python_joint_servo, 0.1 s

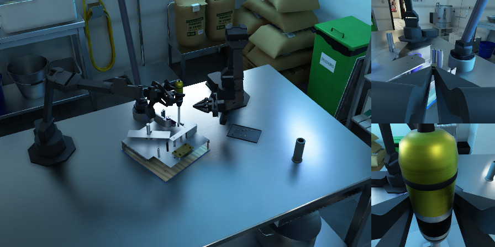R joints 53 17 76 62 45 108, 309 76 306, -9 92 -37, 100 10 1, 34. L joints 22 7 137 81 86 34, 223 189 145, -45 -88 -16, -89 46 -4, 2. Camera 1635 -504 1308, -71 32 -63, 42 91 -1
right.servo_j([0.931, 0.303, 1.319, 1.078, 0.784, 1.891])
right.gripper.move(0.034)
left.servo_j([0.381, 0.125, 2.385, 1.408, 1.498, 0.589])
left.gripper.move(0.002)

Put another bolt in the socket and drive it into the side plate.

right.servo_j([1.028, 0.336, 1.225, 0.972, 0.745, 2.039])
right.gripper.move(0.029)
left.servo_j([0.408, 0.120, 2.390, 1.451, 1.495, 0.630])
left.gripper.move(0.000)
